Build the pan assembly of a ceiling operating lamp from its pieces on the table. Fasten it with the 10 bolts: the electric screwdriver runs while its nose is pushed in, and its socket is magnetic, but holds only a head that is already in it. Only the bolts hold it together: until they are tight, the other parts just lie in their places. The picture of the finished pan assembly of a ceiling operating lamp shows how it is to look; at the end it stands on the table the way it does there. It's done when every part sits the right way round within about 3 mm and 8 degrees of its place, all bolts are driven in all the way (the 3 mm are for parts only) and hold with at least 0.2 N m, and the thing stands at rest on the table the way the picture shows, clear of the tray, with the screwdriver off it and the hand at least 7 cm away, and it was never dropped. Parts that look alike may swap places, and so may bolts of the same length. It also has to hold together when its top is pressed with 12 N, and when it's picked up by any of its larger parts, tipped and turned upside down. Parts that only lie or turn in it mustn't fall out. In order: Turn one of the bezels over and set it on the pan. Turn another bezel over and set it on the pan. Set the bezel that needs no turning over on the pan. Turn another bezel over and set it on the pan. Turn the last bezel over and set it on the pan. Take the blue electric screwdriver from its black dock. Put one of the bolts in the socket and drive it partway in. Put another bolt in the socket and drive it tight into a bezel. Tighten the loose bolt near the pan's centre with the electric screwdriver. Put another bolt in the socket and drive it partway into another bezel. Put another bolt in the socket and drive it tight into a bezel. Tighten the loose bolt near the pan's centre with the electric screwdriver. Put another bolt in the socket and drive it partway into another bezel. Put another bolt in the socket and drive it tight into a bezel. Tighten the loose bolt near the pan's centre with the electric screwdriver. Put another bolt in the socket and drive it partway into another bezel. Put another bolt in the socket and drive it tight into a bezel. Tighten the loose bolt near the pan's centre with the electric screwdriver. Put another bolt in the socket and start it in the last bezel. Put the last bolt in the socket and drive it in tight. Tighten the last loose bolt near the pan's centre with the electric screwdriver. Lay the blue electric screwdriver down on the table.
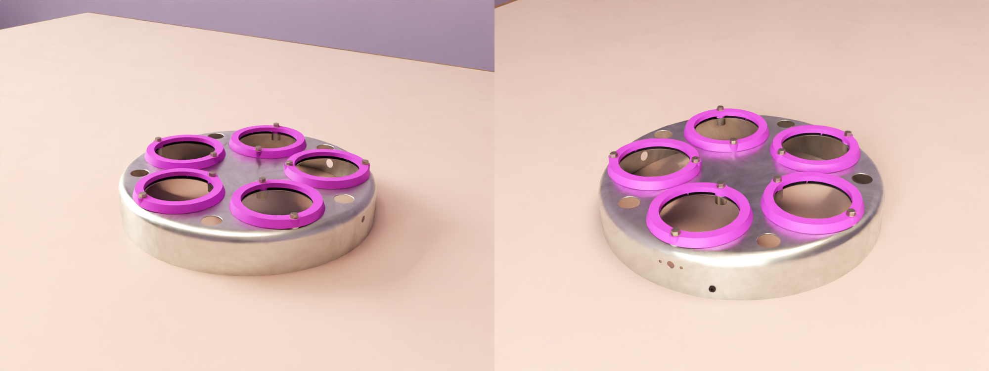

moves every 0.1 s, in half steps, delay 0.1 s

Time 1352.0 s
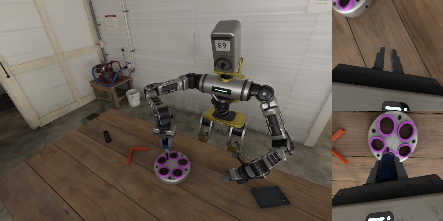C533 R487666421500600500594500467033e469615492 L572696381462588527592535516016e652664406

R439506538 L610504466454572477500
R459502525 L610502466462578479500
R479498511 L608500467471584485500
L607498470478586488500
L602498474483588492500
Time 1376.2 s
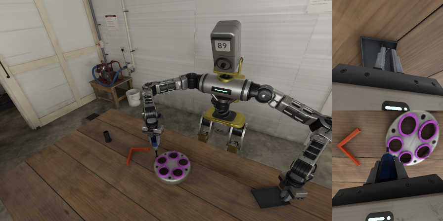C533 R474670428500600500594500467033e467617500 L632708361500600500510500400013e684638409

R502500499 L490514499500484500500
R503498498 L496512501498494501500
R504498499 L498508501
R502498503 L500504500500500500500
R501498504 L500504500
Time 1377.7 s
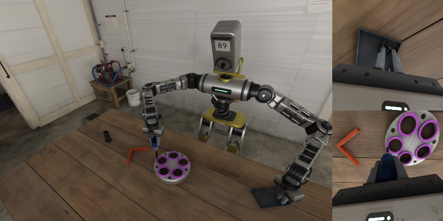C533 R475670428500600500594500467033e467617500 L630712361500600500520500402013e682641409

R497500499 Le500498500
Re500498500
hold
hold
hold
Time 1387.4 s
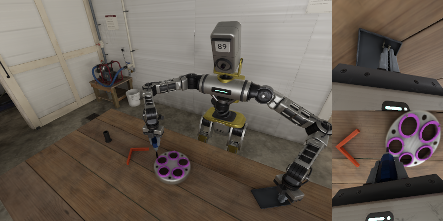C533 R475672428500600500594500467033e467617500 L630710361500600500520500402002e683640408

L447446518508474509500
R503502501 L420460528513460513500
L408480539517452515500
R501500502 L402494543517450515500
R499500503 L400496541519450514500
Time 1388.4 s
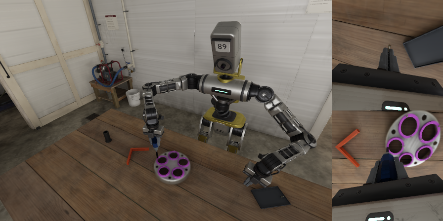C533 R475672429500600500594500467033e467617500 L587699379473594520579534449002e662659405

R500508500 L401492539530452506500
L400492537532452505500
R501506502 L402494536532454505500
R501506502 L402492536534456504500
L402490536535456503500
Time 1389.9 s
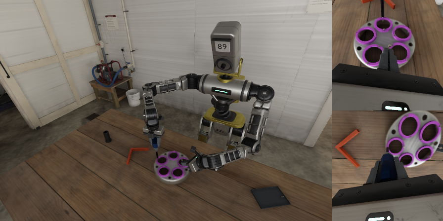C533 R475673428499600500594500467033e467617500 L509692411433556548562507578002e605673421

L460530524512490500500
L473540520
L482536512500500500500
L491528504
L496520501
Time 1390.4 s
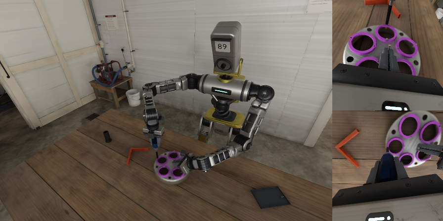C533 R475673428500600500594500467033e467617500 L500700416431553549558500581002e600673425

L500518500
L500514500
hold
hold
hold
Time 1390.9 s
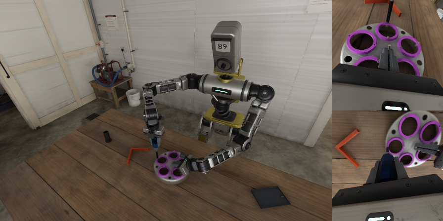C533 R475673429499600500594501467033e467617500 L499702416430552549558501581002e600673425

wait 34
R500508500
hold
hold
R500510500
hold
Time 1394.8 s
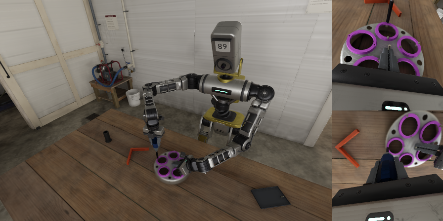C533 R475673429499600500594501467033e467617500 L499702416430552549558501581002e600673425

hold
hold
hold
hold
hold
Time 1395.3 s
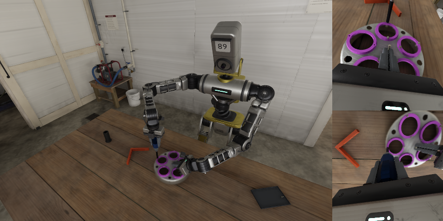C533 R475673429499600500594501467033e467618500 L499702416430552549558501581002e600673425

R499510498
hold
R499510498
hold
R498510501
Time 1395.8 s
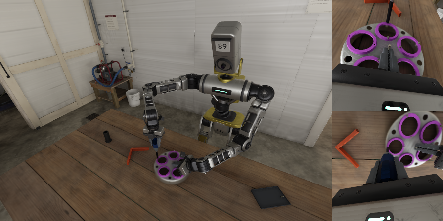C533 R475674428500600500594500467033e467618500 L499702416430552549558501581002e600673425

hold
hold
hold
hold
hold
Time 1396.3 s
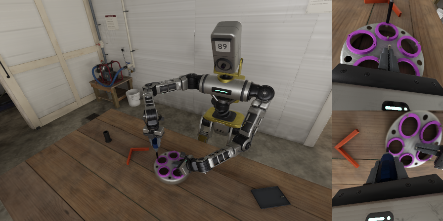C533 R475674429500600500594500467033e467618500 L499702416430552549558501581002e600673425

hold
hold
hold
hold
hold
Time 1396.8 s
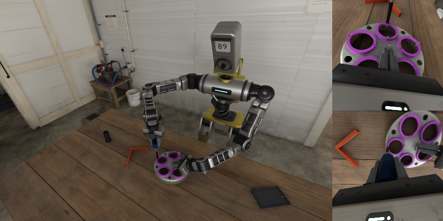C533 R475674429500600500594500467033e467618500 L499702416430552549558501581002e600673425

hold
hold
R500508500
hold
hold
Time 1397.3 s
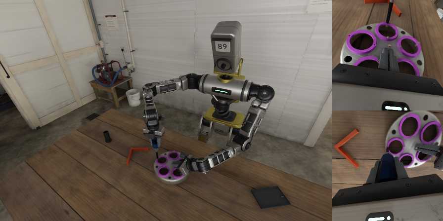C533 R475674429499600500595500468034e467618500 L499702416430552549558501581002e600673425

hold
hold
hold
hold
hold
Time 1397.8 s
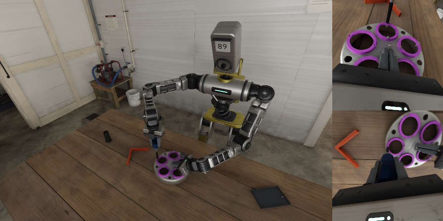C533 R475674429499600500594500467034e467618500 L499702416430552549558501581002e600673425

hold
hold
hold
hold
hold
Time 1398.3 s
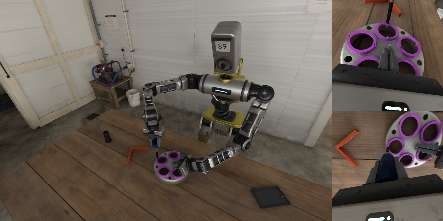C533 R475674429499600500594500467034e467618500 L499702416430552549558501581002e600673425

hold
hold
hold
hold
hold
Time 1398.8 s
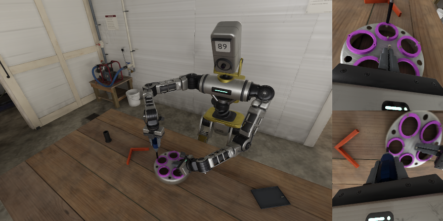C533 R475674429499600500594500467034e467618500 L499702416430552549558501581002e600673425

hold
hold
hold
hold
hold
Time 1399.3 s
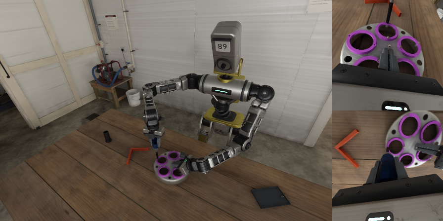C533 R475674429499600500594500467034e467618500 L499702416430552549558501581002e600673425

hold
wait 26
R500500500
R500492500
R500490500
R500484500
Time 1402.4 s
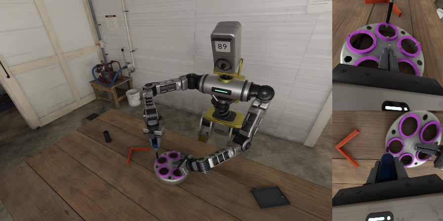C533 R475673429499600500594500467034e467618500 L499702416430552550558500581002e600673425

R503474498
R509472492
R522480483
R537488476
R543494474
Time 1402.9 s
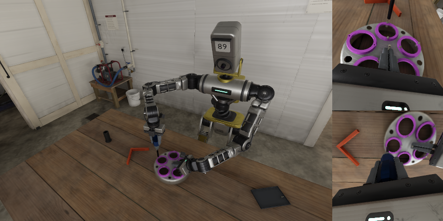C533 R479668426500600500594500467034e468616497 L499702416430552549558500581002e600673425

R541494475
R540494476
R536494479e510492475
R523496487 Le502500499
Re501496494
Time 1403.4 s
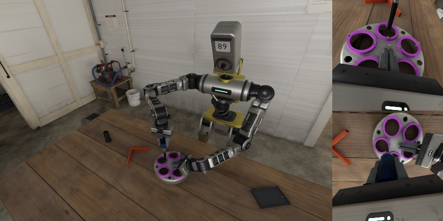C533 R489666420500600500594500467034e470615490 L499702416430552549558500581002e600672425

hold
hold
hold
hold
hold
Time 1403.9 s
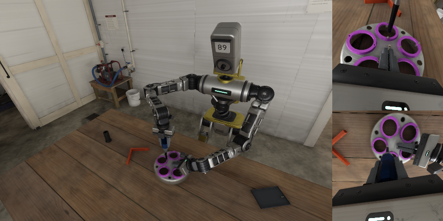C533 R490667420500600500594500467034e470615490 L499702416430552549558501581002e600674425

hold
hold
hold
hold
hold
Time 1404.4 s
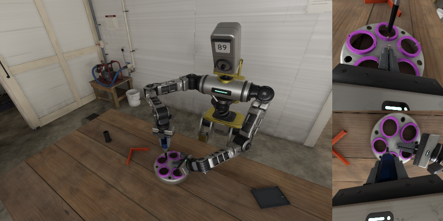C533 R490667420500600500594500467034e470615490 L499702416430552549558501581002e600674425

hold
hold
hold
hold
hold
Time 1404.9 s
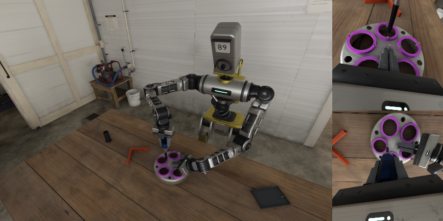C533 R490667420500600500594500467034e470615490 L499702416430552549558501581002e600674425

hold
hold
hold
hold
hold
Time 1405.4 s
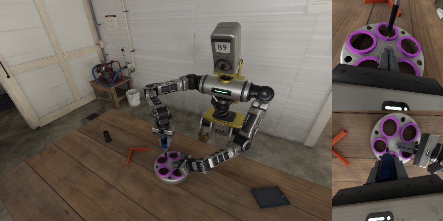C533 R490667420500600500594500467034e470615490 L499702416430552549558501581002e600674425

hold
hold
hold
hold
hold
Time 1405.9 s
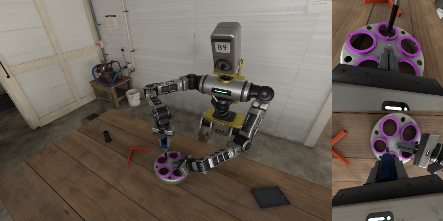C533 R490667420500600500594500467034e470615490 L499702416430552549558501581002e600674425

hold
hold
hold
hold
hold
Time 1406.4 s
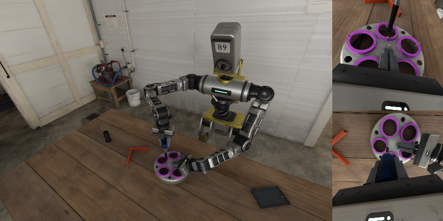C533 R490667420500600500594500467034e470615490 L499702416430552549558501581002e600674425

hold
hold
hold
hold
hold
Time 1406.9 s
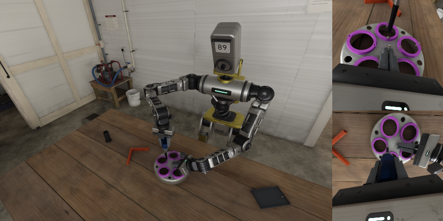C533 R490667420500600500594500467034e470615490 L499702416430552549558501581002e600674425

hold
hold
hold
hold
hold
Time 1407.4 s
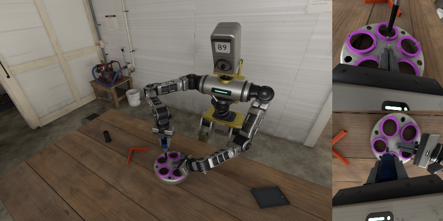C533 R490667420500600500594500467034e470615490 L499702416430552549558501581002e600674425

hold
hold
hold
hold
hold
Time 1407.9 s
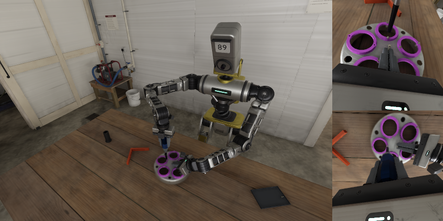C533 R490667420500600500594500467034e470615490 L499702416430552549558501581002e600674425

hold
hold
hold
hold
hold
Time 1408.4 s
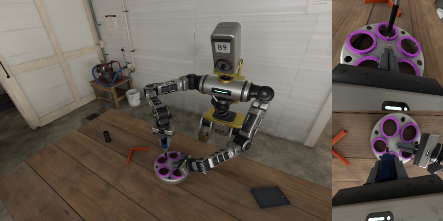C533 R490667420500600500594500467034e470615490 L499702416430552549558501581002e600674425

hold
hold
hold
hold
hold
